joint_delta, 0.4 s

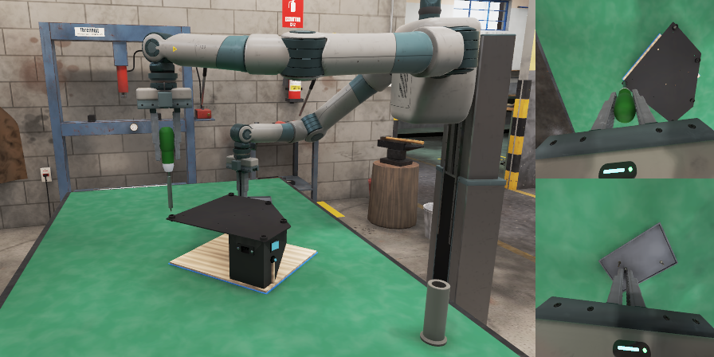R joints 42 29 -48 80 47 -94 -16, 643 -251 15, 0 0 -100, -77 63 0, 8. L joints 87 23 -80 44 81 -94 -55, 809 295 291, 0 0 -100, -97 -26 0, 36. Torso joints 793. Base. Camera 579 1355 486, -2 -97 -24, -100 2 0

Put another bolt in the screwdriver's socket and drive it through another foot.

R500500500499500500500492 L501500500501500499500490 B500500500
